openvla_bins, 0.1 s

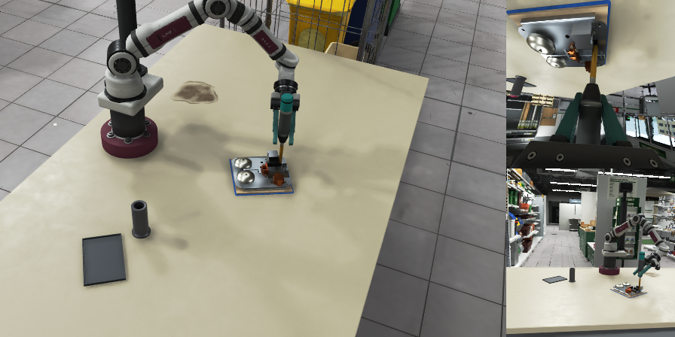R 85 -80 1561, -6 96 -26, 100 7 1, 33. Camera 1820, 7 -76 -64

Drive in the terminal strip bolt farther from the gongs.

128 128 129 128 128 128 0
